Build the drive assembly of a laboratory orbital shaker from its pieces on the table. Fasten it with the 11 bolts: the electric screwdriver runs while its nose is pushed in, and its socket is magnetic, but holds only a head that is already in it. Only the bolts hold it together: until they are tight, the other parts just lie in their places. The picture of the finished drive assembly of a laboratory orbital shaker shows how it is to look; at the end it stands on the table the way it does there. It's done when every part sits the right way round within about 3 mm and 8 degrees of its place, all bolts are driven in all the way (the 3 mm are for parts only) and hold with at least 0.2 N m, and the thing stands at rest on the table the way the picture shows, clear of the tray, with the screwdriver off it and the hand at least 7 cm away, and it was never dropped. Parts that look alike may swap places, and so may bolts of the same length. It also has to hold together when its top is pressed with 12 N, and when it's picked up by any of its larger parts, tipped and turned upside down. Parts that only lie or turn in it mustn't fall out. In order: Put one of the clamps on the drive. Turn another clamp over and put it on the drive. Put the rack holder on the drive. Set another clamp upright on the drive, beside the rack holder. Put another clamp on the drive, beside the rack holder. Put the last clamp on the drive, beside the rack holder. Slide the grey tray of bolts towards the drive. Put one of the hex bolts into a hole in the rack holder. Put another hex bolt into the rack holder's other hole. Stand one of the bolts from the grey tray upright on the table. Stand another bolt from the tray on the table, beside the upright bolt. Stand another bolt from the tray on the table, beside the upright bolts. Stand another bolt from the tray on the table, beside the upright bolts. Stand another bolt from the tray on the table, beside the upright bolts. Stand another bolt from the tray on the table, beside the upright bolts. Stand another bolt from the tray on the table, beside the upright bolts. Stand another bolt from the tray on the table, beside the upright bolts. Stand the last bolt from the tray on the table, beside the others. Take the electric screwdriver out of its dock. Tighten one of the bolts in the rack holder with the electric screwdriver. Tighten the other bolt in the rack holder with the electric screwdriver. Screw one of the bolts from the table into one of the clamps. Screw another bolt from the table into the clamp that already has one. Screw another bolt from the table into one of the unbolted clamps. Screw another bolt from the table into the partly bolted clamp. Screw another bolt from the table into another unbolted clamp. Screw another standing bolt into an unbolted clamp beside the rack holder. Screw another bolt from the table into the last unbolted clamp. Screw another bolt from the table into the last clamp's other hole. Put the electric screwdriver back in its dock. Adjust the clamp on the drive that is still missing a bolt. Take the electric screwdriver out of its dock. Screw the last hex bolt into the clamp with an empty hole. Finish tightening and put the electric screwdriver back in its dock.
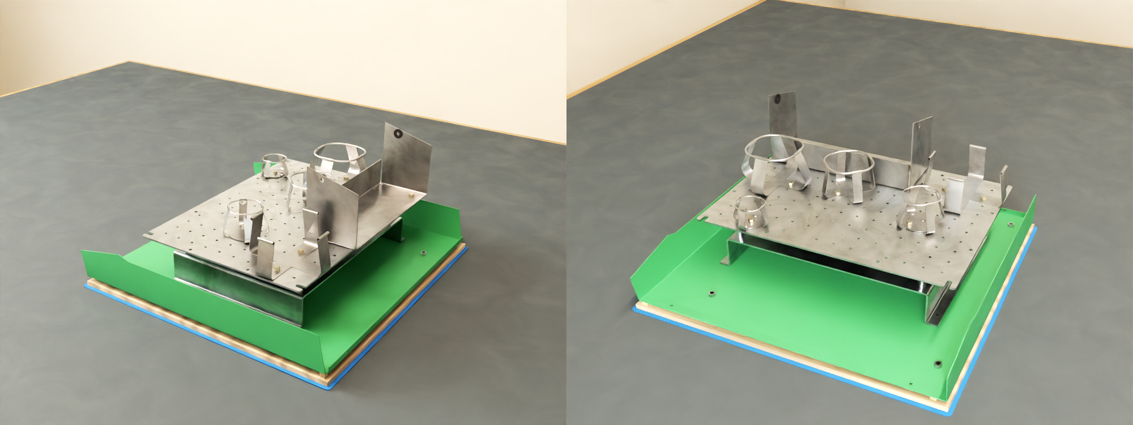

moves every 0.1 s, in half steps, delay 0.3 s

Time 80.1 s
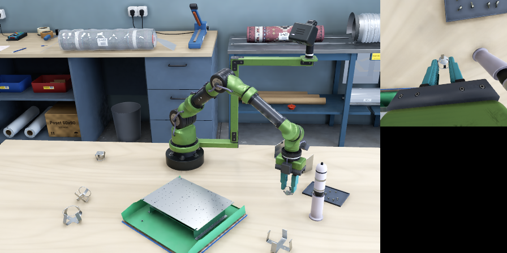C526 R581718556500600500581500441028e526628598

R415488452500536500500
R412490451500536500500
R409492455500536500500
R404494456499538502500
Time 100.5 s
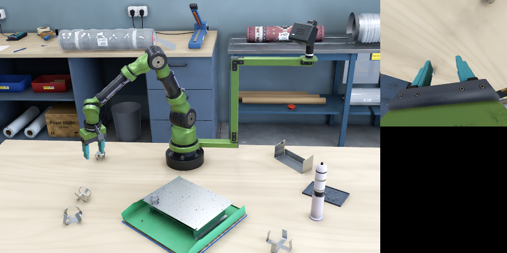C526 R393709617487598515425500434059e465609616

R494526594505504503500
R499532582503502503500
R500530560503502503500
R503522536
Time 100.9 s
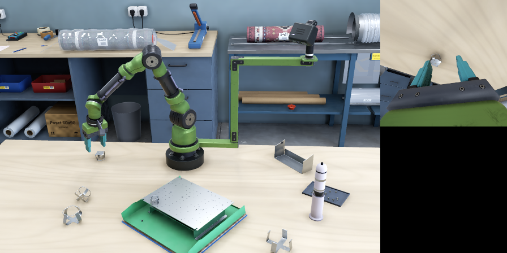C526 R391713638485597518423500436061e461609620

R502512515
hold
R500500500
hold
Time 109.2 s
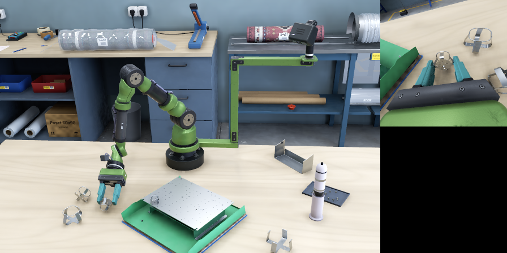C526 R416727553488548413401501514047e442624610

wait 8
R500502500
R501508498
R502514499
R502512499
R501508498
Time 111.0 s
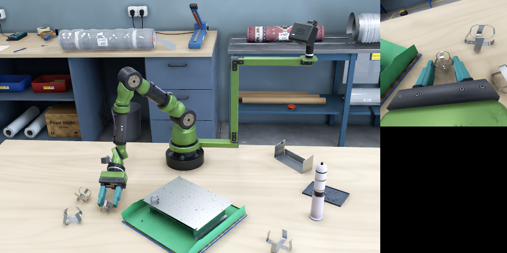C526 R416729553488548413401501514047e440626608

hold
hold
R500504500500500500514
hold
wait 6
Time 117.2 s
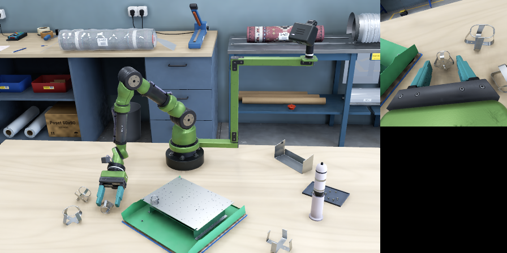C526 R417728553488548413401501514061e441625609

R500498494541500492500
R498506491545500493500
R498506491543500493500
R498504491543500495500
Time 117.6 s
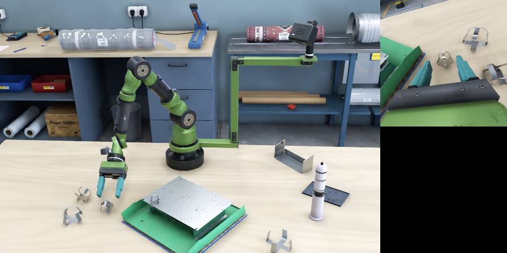C526 R417722557489558419401501514061e450616614

R496502491543502495500e538500465
R496502491543502495500e547510440
R500504492543500493500e551520427
R500502494552500491500
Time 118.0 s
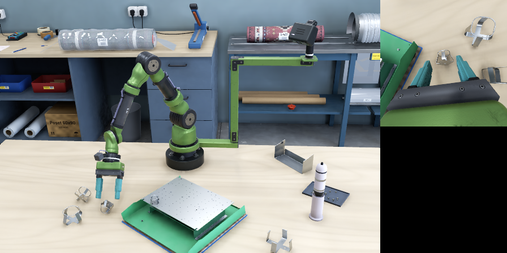C526 R417723555493581442401501514061e459613612

R500500494565502490500
R498500493571502490500
R498498493570500492500
R500494494567500491500
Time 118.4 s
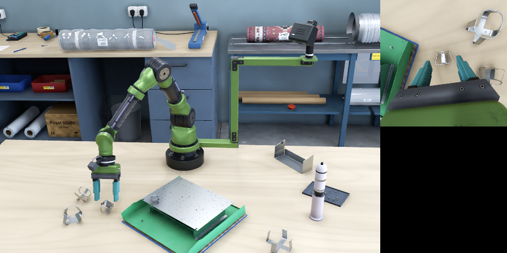C526 R417723553497596472401501514061e469617598

R502490492562500492500
R499492496547500494500
R499496496530500496500
R501498498516502496500
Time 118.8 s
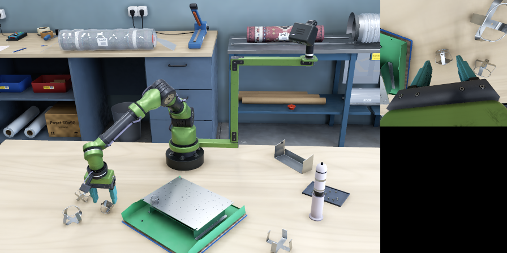C526 R416722551504597522401500515061e471633579

R501500498
hold
hold
hold
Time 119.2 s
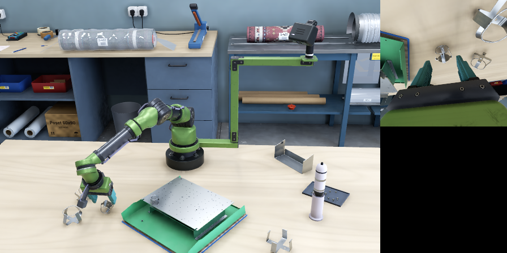C526 R416721550507588547401499516061e467646572

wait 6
R499504502
R501516504502498499500
R502526507
R502532509
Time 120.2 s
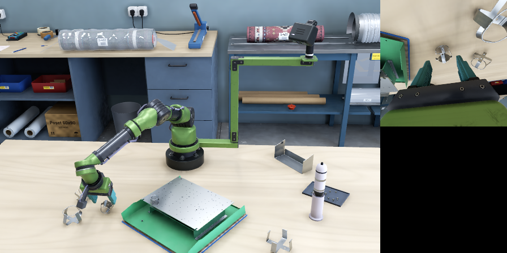C526 R416721550507588547401500516061e467646572

R500532508
R500528508
R500522506
hold
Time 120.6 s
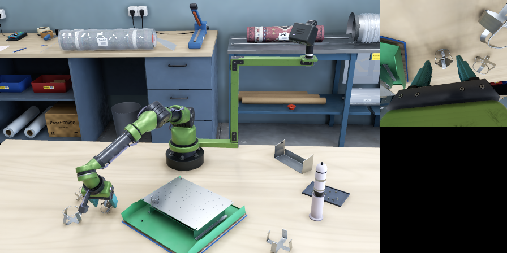C526 R416727552508588548401500515061e467648572

hold
hold
hold
hold
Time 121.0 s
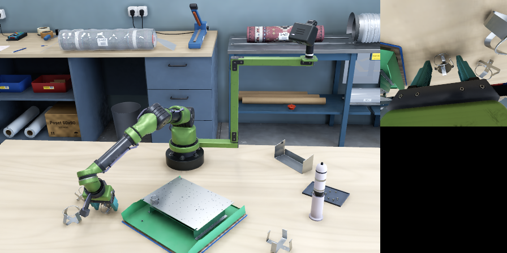C526 R416730553508588548401500515061e467649571

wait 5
R500500500500500500460
R500500500500500500460
R500500500500500500460
hold
hold
R500500500500500500460
R500500500500500500490
R500500500500500500490
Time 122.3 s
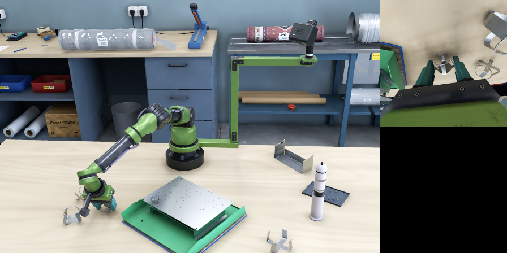C526 R416730553508588548401500515048e467649571

R500500500500500500490
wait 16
R500492500
R502478501
R502462499494500500500
R501450498483500502500
R498458499472500505500
R499480498461500506500
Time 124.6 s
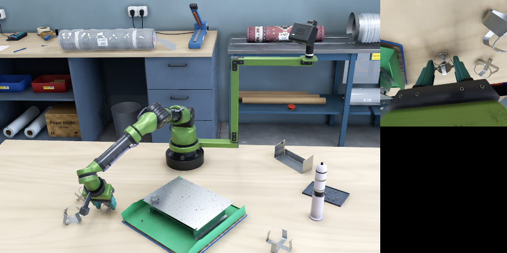C526 R416728553507588547401500515047e467648571

R499496496450500507500
R500500494440502509500
R500500492433502509500
R498500491431500510500
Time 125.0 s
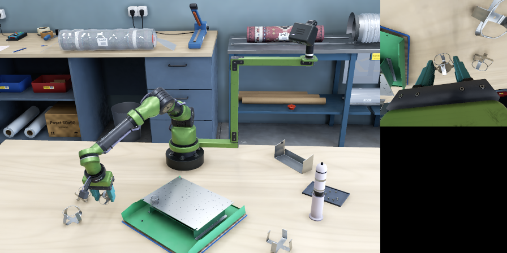C526 R416721552505595529401500515047e471635578

R498498493435500511500
R497494495444500510500
R497492497448500509500
R499494498450502507500
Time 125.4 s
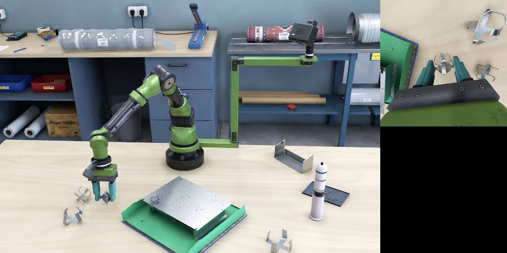C526 R417721550499598482401501515047e472619593

R499496498453502506500
R499510498457500507500
R499534498463500507500
R496542499473500507500
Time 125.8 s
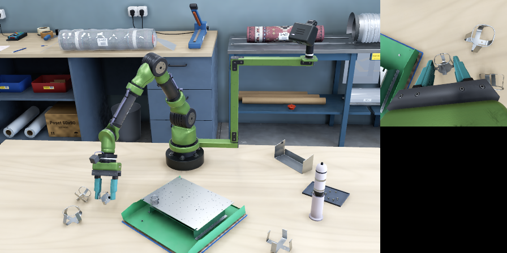C526 R416720550492583445401501515047e463613609

R494538500484500506500
R496524501493500502500
R498510499
hold
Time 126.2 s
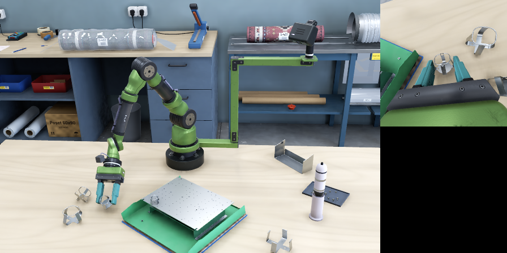C526 R416726550489566425401501515047e453618607

hold
hold
hold
hold
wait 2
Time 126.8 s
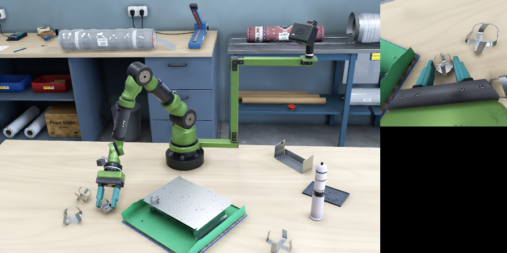C526 R416729550488563424401500515047e450621605

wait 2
R502504501
R502510501
R502514499
R501510498
R500506500
R500504500
hold
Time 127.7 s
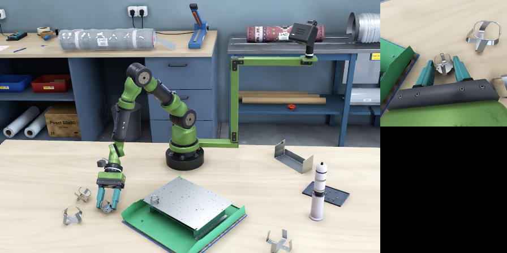C526 R416730550488563424401500515047e449622604

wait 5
R500504500502500501514
hold
hold
hold
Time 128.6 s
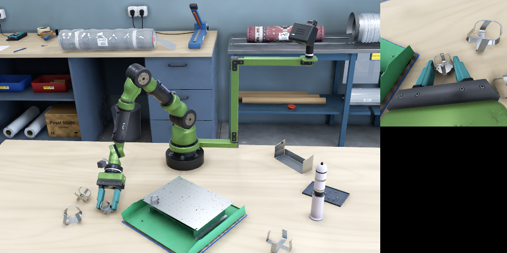C526 R416731549488563423401500515047e449622604

hold
hold
hold
hold
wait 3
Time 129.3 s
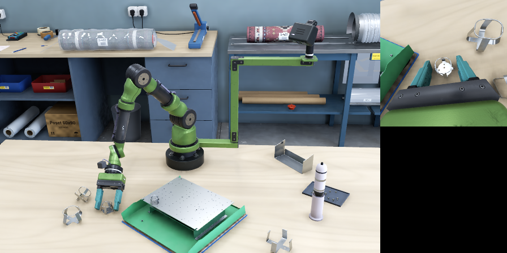C526 R416731549488564424401500515061e449622604

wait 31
R501492504
R501480511
R500466515502500499503
R502458517509500498500
R503462513518500496497
R503480503531500494500
R501492496539500494491
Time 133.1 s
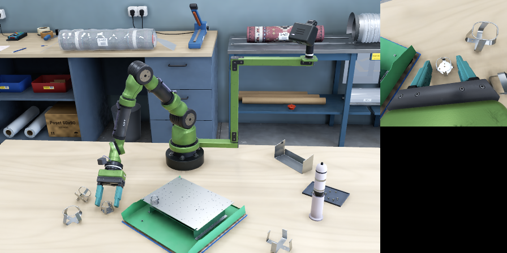C526 R416727551488564424401500515061e452619607

R498494493541500494500e538494481
R495494495541500494500e544502460
R499496496541500492500e548512445
R499496496545502493497
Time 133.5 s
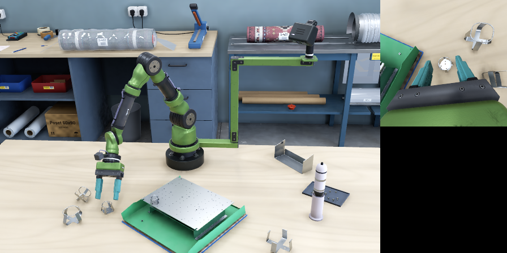C526 R417722553491578439401501515055e460613611

R500494494554500492507e544538423
R499490496558500493500
R498490499547502494500
R498494501532502496500
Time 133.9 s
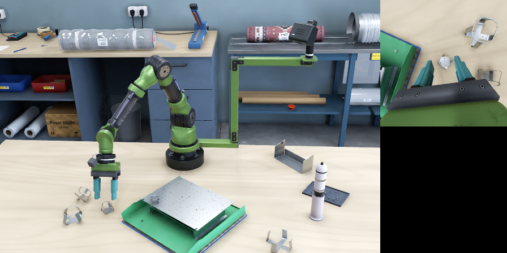C526 R416721551495594465401500515052e469615601

R499498502
R502500501504500499503
hold
R500500500500498500496
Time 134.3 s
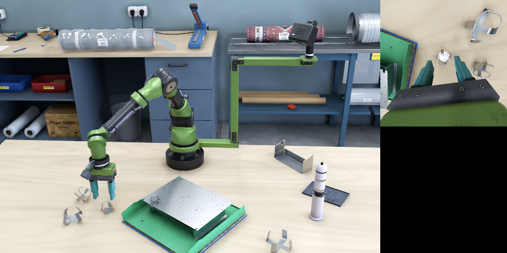C526 R416718551500600499401500516052e474624588

hold
hold
R500500500500500500506
R500500500500500500515
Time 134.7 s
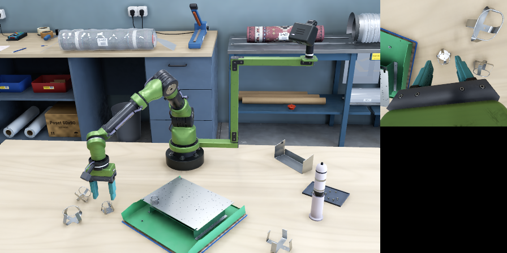C526 R416718551500600501401500515055e474624587

hold
hold
hold
R500500500500500500495
hold
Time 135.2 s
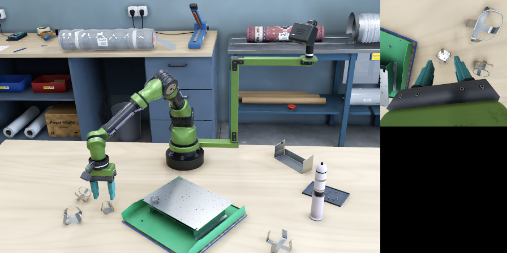C526 R416718551500600501401500515051e474624587

hold
hold
R500506500
R501518504
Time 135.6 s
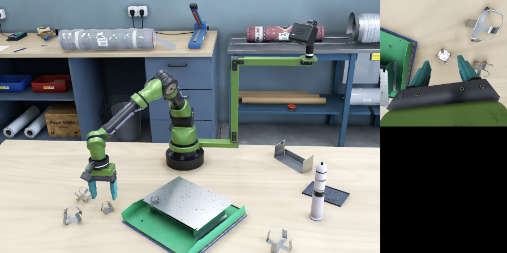C526 R416718551500600501401500515066e474624587

R502528509498500499500
R502534509
R503534505
R501530502
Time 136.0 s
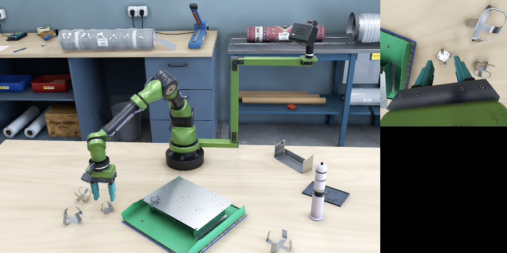C526 R416721551500600501401500515051e474625587

R499520502
R500510500
hold
hold
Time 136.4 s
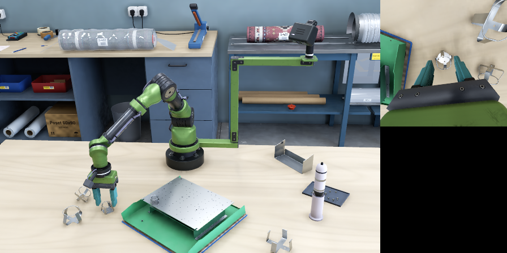C526 R416728552500600500401500515051e472627585

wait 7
R500500500500500500460
R500500500500500500460
R500500500500500500460
R500502500500500500460
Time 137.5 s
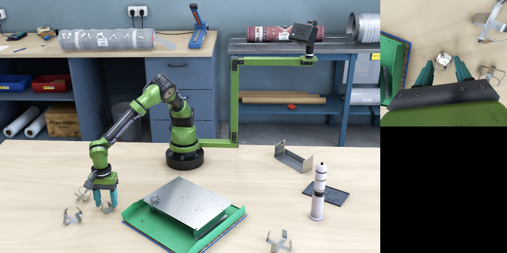C526 R417728552500600500401500515051e472627584

R500502500500500500490
R500502500500500500490
R500502500500500500490
hold
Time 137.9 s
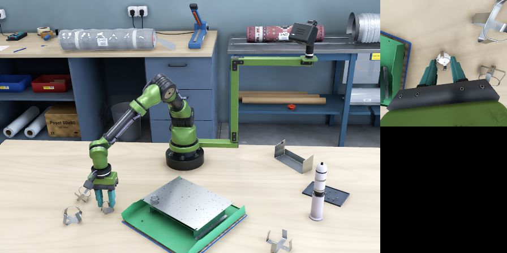C526 R416728552500600500401500515035e472627584

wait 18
R500496500
R500482500
R500462500
R505436497500496500500
R513416491500490500500
R523412477501484498500
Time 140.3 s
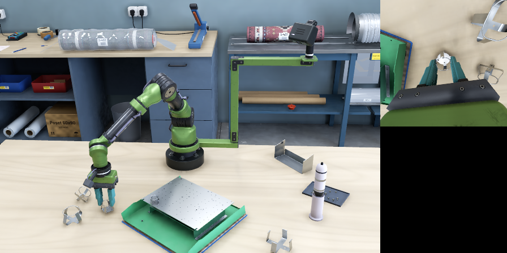C526 R417726552500600500401500515035e473626585

R529422462501476498500
R538450442500468500500
R545476425500460500500
R550490414500454500500
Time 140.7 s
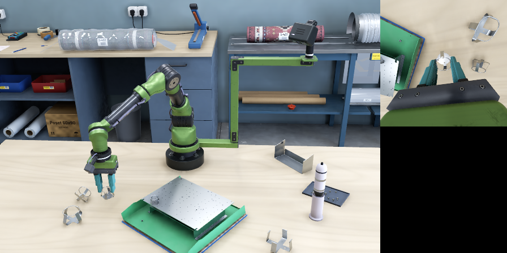C526 R420708549501600499400501506035e476620591

R555496411500452500500
R565500414500450500500
R575502423500448500500
R586502436498446499500
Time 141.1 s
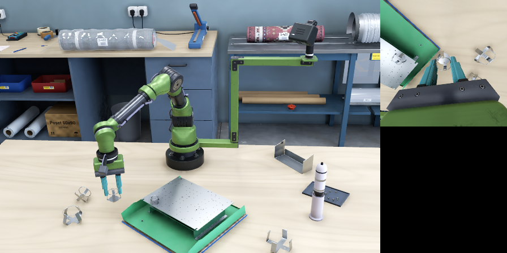C526 R430703533501600500403500475035e479622589

R594502451498446499500
R601502465500448500500
R605500479500448500500
R607498496500446500500
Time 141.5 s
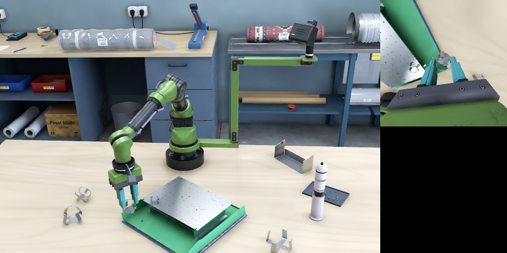C526 R446703517501600500420501440035e482627583

R605498511501448498500
R600500527501448498500
R599500539501450498500
R595500546500452500500
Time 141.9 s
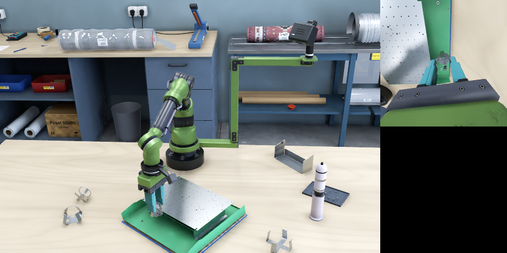C526 R469703514500600500450500414035e490625584

R588500542500456500500
R576508533500462500500
R559516520502468501500
R537522510502478499500
